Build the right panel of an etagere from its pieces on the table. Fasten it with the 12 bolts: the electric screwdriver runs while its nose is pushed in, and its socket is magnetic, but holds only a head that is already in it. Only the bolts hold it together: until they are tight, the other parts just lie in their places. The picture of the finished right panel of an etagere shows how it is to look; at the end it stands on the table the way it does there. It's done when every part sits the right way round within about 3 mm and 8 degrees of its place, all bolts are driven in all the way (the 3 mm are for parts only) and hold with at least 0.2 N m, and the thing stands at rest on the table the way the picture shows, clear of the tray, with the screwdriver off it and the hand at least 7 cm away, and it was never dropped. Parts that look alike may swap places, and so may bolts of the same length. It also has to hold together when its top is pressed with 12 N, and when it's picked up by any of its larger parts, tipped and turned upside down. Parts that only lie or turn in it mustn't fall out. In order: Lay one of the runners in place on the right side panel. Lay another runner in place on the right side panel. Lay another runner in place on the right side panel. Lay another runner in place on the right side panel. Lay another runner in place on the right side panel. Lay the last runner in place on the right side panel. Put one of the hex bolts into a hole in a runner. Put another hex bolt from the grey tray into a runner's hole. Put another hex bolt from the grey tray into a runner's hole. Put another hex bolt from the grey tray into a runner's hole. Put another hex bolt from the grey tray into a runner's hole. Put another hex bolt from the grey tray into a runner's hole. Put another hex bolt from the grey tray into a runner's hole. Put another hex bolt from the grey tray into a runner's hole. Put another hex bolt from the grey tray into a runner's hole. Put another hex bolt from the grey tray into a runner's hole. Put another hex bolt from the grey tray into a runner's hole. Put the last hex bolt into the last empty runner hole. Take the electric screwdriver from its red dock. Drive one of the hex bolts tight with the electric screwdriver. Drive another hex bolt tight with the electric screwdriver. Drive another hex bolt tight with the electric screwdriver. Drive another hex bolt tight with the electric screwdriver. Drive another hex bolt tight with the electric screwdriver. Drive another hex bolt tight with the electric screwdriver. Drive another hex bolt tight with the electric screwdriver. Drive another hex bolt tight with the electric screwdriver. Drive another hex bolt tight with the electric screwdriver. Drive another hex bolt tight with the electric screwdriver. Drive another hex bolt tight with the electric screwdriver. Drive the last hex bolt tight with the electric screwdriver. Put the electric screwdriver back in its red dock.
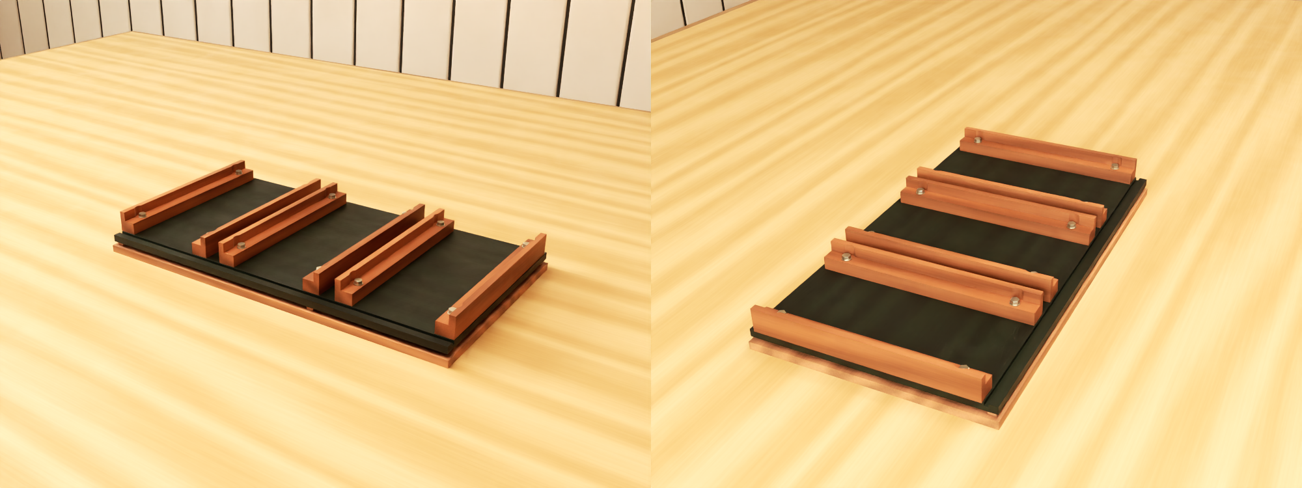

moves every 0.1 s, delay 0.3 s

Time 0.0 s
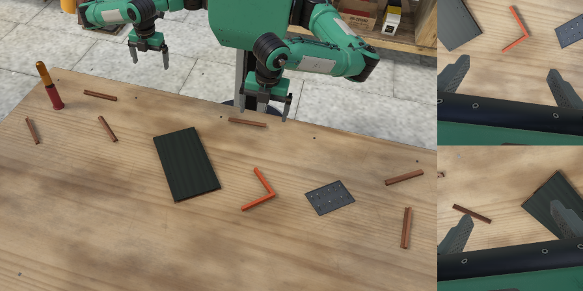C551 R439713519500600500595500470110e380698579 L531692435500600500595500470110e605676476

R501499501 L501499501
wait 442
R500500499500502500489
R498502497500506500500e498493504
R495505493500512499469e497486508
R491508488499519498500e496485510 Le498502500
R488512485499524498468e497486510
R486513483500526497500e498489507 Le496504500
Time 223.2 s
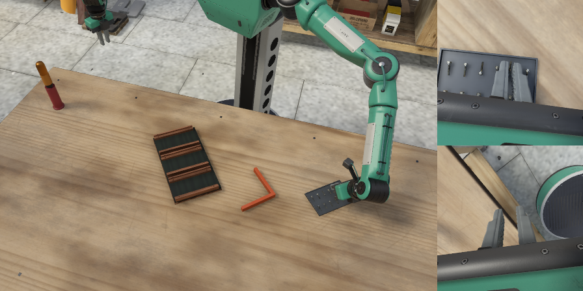C551 R376745598500600500568500573018e386679690 L601776430479579558594501533006e626686477

L451487502481503499500
L451489501481502498500
L452491500481502498500
L450494500481503498500
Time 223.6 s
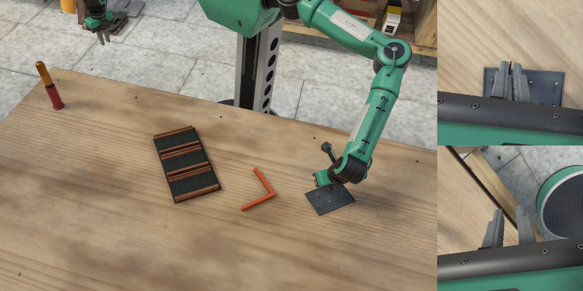C551 R376745598500600500568500573018e386679690 L583768430483591538596506529006e633678482

L450495501480503498500
L449496502480503497500
L451496502481503497500
L450496502481503497500e477509482
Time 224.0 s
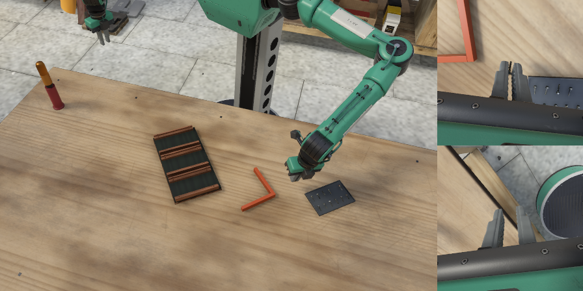C551 R376745598500600500568500573018e386679690 L561765430487599511597510523006e634677483

L450496501480503496500
L450496499480503496500
L451498499481503496500
L451500500481503495500
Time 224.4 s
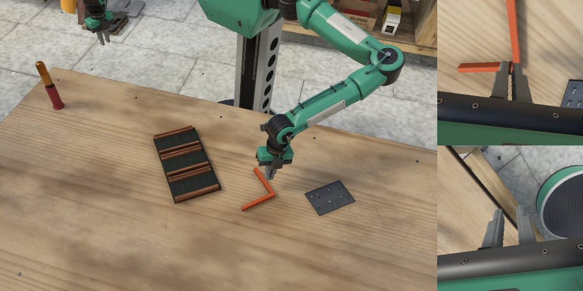C551 R376745598500600500568500573018e386680690 L540764431492598482598511515006e627680477

L450501501481503495500
L450502501481502495500e446520481
L453503501481502495500
L461505501484502495500
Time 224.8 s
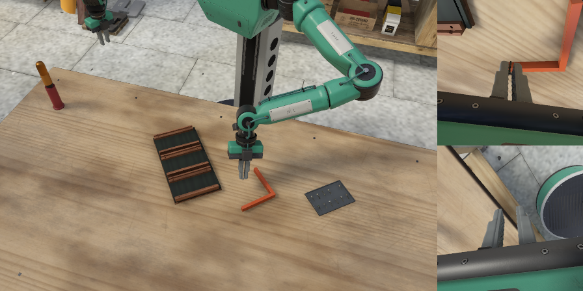C551 R376745598500600500568500573018e386680690 L518764430497589455599507508006e611688468

L471509502489501496500
L484511501493501498500
L494511500
L500508500
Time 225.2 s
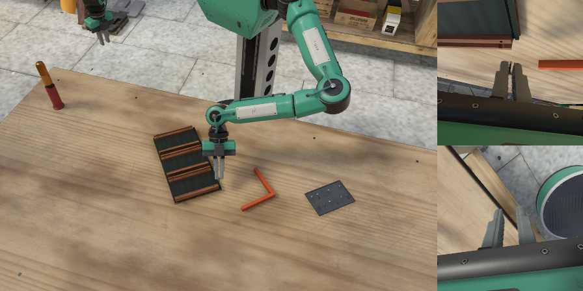C551 R376745598500600500568500573018e386680690 L499766431502575434600501504006e589696462

hold
hold
hold
hold
